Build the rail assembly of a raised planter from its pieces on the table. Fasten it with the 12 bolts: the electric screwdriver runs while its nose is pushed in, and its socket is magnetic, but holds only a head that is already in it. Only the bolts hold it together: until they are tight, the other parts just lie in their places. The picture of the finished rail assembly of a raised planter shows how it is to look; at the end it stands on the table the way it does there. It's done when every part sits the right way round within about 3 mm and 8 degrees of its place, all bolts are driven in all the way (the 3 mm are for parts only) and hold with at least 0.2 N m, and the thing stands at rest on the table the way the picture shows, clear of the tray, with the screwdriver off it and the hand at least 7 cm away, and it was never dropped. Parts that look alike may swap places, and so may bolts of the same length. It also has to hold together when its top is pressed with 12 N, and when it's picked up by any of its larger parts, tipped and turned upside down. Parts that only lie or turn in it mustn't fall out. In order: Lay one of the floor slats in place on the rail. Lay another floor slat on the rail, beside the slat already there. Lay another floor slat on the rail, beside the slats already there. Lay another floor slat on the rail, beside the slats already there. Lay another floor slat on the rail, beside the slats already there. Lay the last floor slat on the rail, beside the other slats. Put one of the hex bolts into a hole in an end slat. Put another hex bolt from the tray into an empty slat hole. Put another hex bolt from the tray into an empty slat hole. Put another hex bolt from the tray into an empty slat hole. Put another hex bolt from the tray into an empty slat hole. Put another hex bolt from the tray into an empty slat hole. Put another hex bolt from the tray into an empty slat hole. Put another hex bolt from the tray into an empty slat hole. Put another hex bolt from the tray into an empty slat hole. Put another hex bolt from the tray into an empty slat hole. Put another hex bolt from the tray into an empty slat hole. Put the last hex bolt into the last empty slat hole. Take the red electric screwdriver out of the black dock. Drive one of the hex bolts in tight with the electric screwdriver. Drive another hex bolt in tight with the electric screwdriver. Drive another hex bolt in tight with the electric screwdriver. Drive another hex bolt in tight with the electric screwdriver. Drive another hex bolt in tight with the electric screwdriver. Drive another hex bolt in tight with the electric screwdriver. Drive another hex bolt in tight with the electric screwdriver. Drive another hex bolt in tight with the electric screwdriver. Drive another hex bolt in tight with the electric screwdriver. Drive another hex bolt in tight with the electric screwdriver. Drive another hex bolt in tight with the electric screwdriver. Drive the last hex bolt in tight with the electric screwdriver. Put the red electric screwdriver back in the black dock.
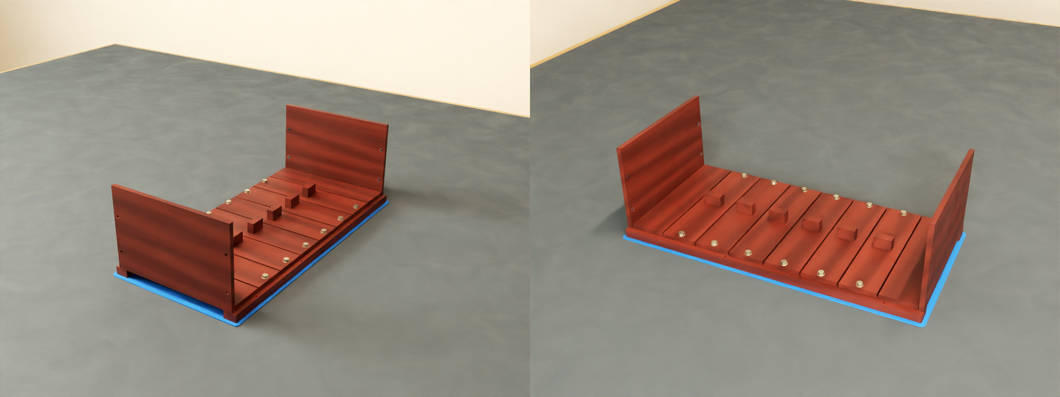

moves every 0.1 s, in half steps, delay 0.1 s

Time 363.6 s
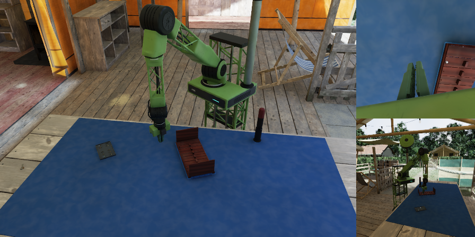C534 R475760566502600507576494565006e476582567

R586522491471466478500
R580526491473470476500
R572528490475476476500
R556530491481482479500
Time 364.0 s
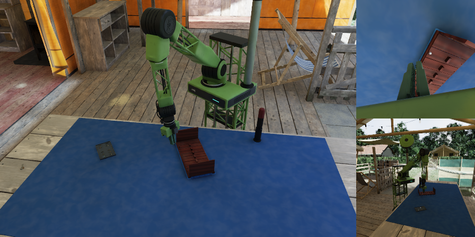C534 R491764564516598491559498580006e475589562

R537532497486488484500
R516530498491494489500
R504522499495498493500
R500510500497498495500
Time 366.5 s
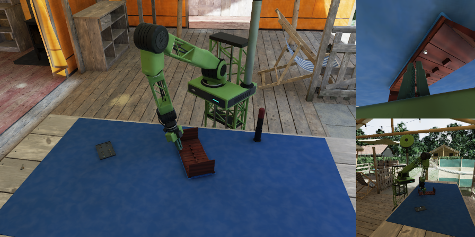C534 R497774564528594483552500585006e466601558

R500510502
R500508500
hold
hold
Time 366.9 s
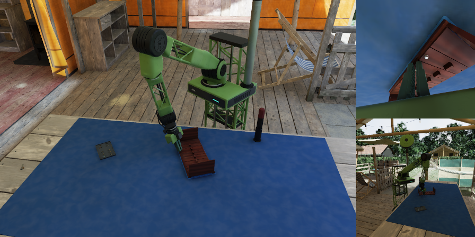C534 R497776564528594483552500585006e465603557

hold
hold
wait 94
R500498500500500500514
R500498500500500500505
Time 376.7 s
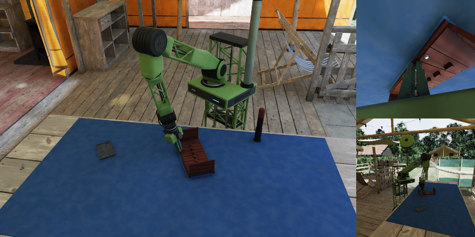C534 R497776564528594483552500585006e466603557

hold
hold
R500498500
R496488499503502505500
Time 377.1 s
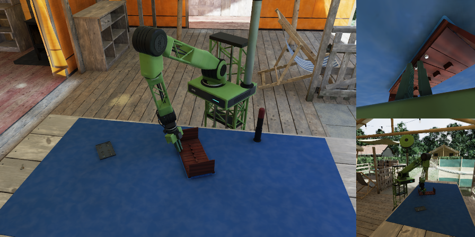C534 R497775564528594483552500585011e466603557

R488476502507504509500
R471464506514510514500
R448460511520516517513
R430464513525524522500
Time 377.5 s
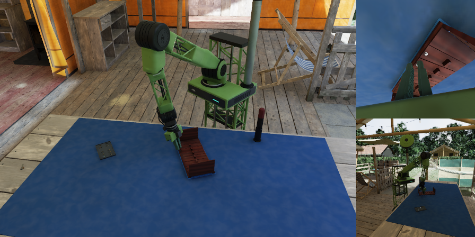C534 R491768565518598490558497581012e471592562

R415470515529530524500
R407472514529534524500
R403474515530536520500
R403480515530538518500
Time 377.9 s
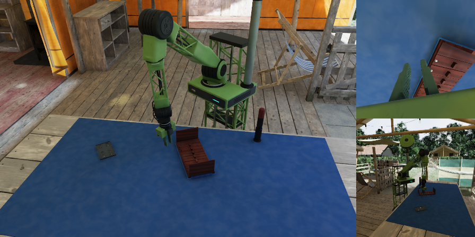C534 R474763568504600506575493566024e472585568

R403484513530540516500
R405486515530542516500
R407490518528542514500
R409494516527542512500
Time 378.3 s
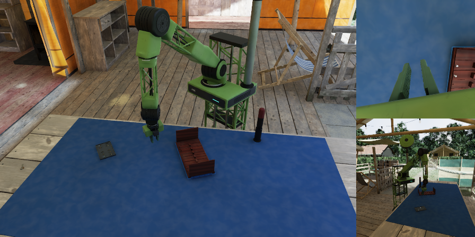C534 R454760572498596527592491538024e466586571

R411496516527544510500
R415500515525544507500
R421500516523544507500
R421498516524544505500
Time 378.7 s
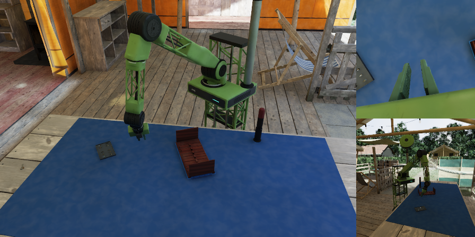C534 R435759575505589545600492505024e454594574

R419498515524546503500
R419502515522546501500
R421504516520544499500
R425506516521544497500
